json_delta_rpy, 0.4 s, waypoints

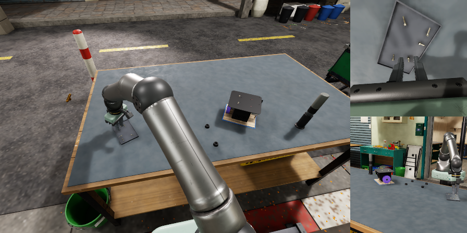R 623 318 43, 8 10 -99, -80 60 0, 20. Base. Camera 12 135 694, 69 -13 -71, -18 -98 0

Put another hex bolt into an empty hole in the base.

{"arm": {"position": {"x": 0.8, "y": -0.2, "z": -10.8}, "rotation": {"roll": 0.3, "pitch": 0.0, "yaw": 1.0}}, "base": {"forward": 0.0, "left": -0.1, "turn_left": 0.0}}
